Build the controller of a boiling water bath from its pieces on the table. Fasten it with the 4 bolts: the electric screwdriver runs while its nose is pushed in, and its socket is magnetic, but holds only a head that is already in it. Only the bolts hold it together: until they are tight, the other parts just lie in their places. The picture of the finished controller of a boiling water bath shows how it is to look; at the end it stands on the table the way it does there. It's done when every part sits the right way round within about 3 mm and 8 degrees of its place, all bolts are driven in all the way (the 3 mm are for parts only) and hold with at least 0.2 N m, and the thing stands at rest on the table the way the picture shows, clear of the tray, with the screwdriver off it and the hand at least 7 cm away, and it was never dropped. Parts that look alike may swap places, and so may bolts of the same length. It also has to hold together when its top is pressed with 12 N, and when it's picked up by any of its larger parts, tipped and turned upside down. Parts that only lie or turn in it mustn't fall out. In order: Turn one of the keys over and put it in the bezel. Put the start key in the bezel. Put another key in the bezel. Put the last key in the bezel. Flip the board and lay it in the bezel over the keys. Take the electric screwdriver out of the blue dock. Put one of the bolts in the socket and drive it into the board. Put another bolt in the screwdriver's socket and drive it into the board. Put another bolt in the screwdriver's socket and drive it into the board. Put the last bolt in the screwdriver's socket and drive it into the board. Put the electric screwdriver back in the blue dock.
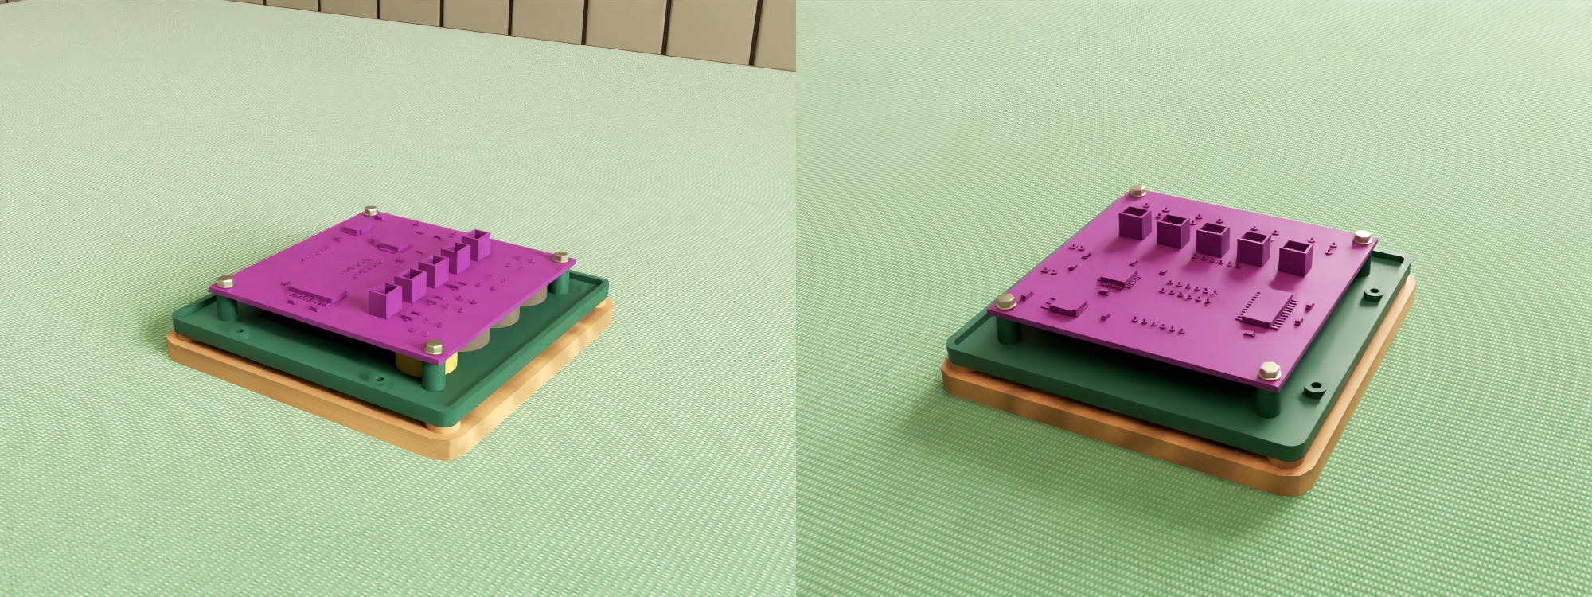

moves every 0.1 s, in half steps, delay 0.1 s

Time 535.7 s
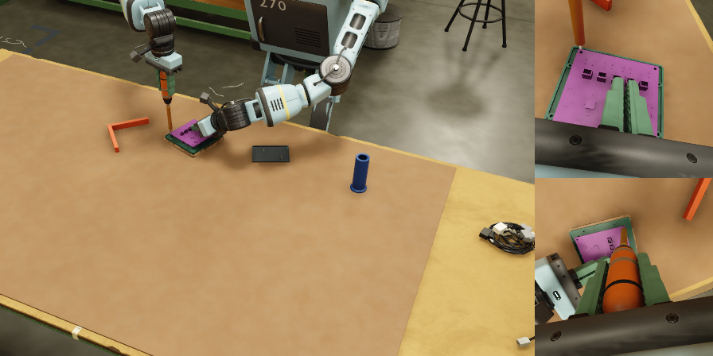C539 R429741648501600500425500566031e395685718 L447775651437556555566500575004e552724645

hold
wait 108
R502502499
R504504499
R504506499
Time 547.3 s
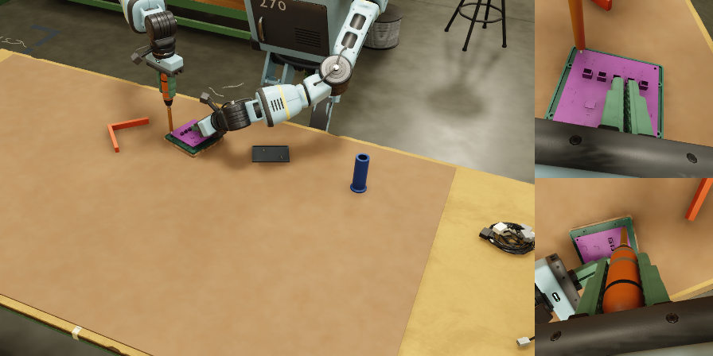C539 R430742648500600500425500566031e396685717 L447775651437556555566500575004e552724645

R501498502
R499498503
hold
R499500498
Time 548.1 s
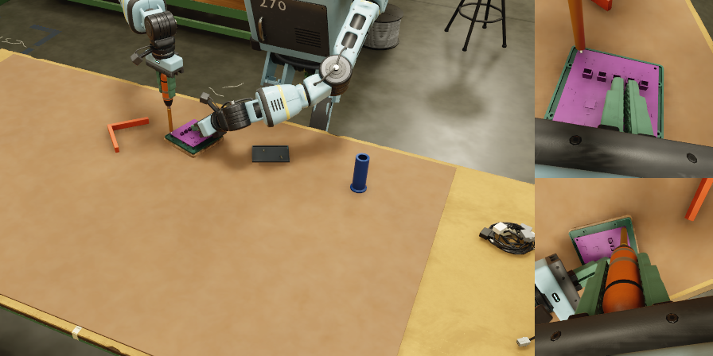C539 R430743648501600500425500566031e396686717 L447775651437556555566500575004e552724645

hold
R499498503
hold
R498500501
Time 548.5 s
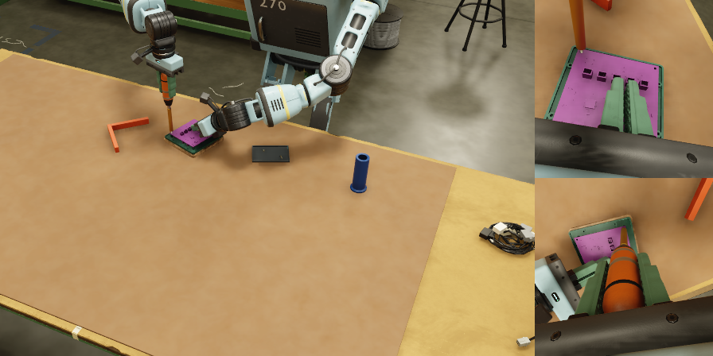C539 R430742648500600500425500566031e396685717 L447775651437556555566500575004e552724645

hold
Re501492497
R502500499
hold
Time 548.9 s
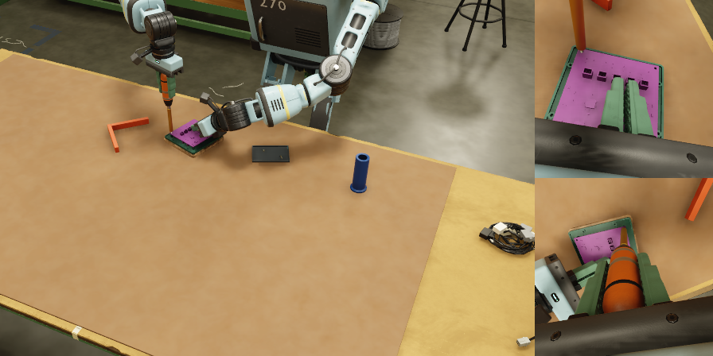C539 R429743648501600500425500566031e395685718 L447775651437556555566501575004e552724645

L501502502
hold
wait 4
R497500499
hold
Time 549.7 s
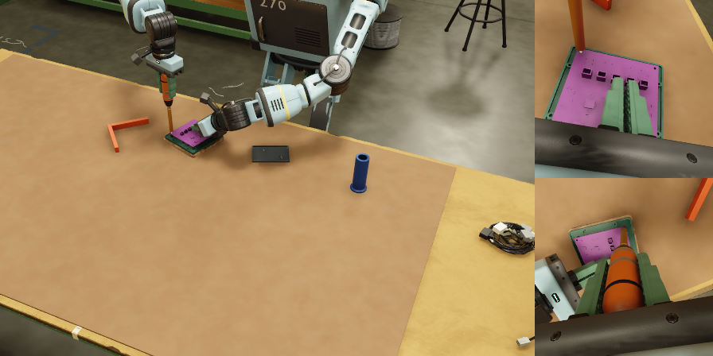C539 R430743648500600500425500566031e396685717 L447775651437556555566500575004e552724645

R499500498
R502500499
R503502501
hold
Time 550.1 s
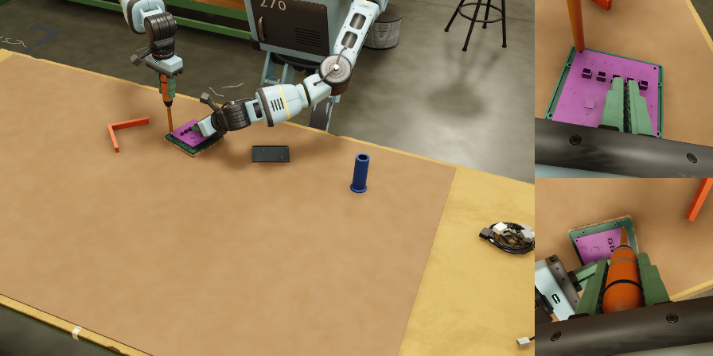C539 R429743648501600501425500567031e396685717 L447775651437556555566500575004e552724645

R500502500
R500502500
hold
hold
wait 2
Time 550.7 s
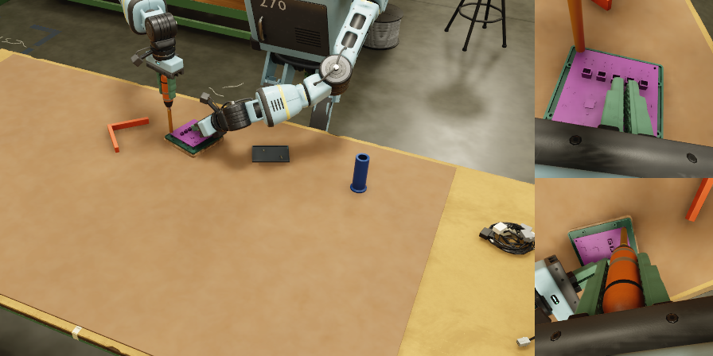C539 R430744648500600500425500566031e396685717 L447775651437556555566501575004e552724645

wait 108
R500504500 L499506498
R500508500 L501512497
R500510500 L502514499
R500512500 L500512500
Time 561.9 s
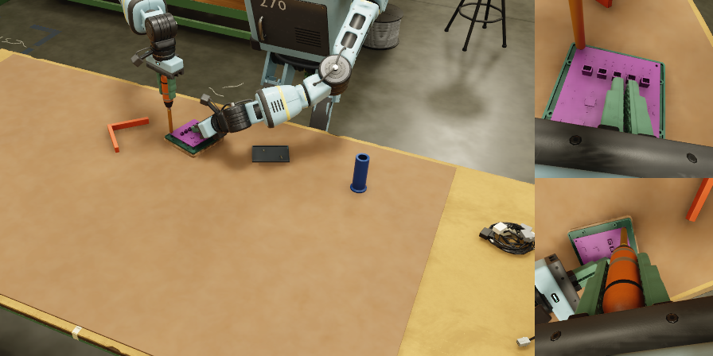C539 R430744648500600500425500566031e396685717 L447776651437555555566501575004e551724646

R500514500 L500514500501500497500
R499514498
hold
hold
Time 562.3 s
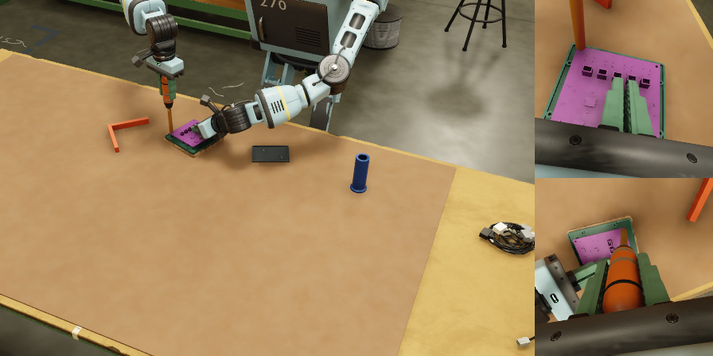C539 R430745648500600500425500567031e396686717 L447776651437555555566500575004e551725646

hold
hold
R500512500
hold
